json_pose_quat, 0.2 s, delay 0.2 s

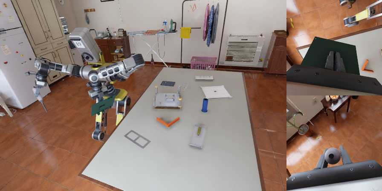R 429 -297 327, 46 -33 -82, -58 -81 0, 35. L 371 223 275, -1 1 -100, -86 51 1, 7. Base. Camera 1111 857 873, -78 -34 -52, -35 93 -9
{"right": {"position": [0.429, -0.297, 0.327], "rotation": [0.091, 0.909, -0.292, 0.282], "gripper": 0.035}, "left": {"position": [0.371, 0.223, 0.275], "rotation": [0.002, 0.496, -0.869, -0.006], "gripper": 0.007}, "base": [0.000, 0.000, 0.000]}

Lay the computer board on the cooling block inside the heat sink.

{"right": {"position": [0.429, -0.296, 0.328], "gripper": 0.015}, "left": {"position": [0.371, 0.224, 0.275], "gripper": 0.000}, "base": [-0.122, 0.002, -0.022]}
